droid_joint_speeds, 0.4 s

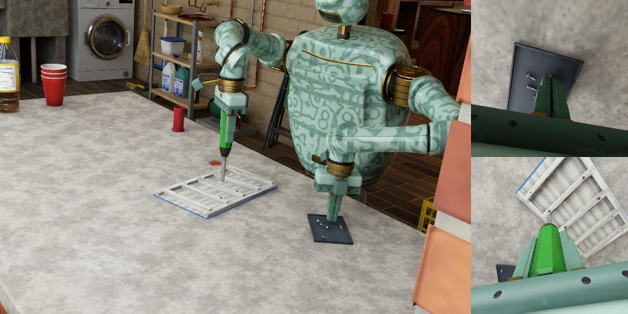R joints 123 -5 -112 50 -93 103 -137, 610 15 954, 0 0 -100, -43 -90 1, 31. L joints 94 60 -95 118 -130 96 -102, 457 269 784, 1 0 -100, -74 67 -1, 2. Torso joints 206. Base. Camera 1642 1023 1415, -69 -64 -34, -70 70 9

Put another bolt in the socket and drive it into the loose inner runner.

[0.00, 0.00, 0.00, 0.00, 0.00, 0.00, 0.00, 0.81, -0.28, 0.20, 0.46, 0.15, 0.66, -0.50, 0.41, 1.00, 0.000, 0.000, 0.000, 0.000]
